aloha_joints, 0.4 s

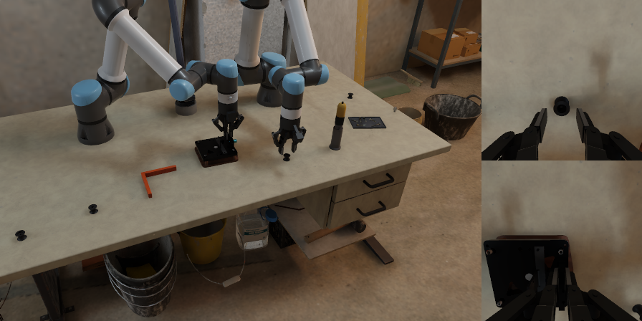R joints 43 20 108 129 90 -133, 376 59 839, 0 1 -100, 8 100 1, 8. L joints 5 15 120 135 90 0, 531 244 816, -1 0 -100, -9 -100 0, 45. Camera 1672 -469 1715, -74 33 -59, 40 91 1
[0.087, 0.260, 2.099, 2.358, 1.572, 0.002, 0.52, 0.750, 0.357, 1.882, 2.246, 1.568, -2.314, 0.09]

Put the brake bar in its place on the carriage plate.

[0.087, 0.260, 2.099, 2.358, 1.572, 0.002, 0.52, 0.749, 0.371, 1.884, 2.250, 1.570, -2.323, 0.00]
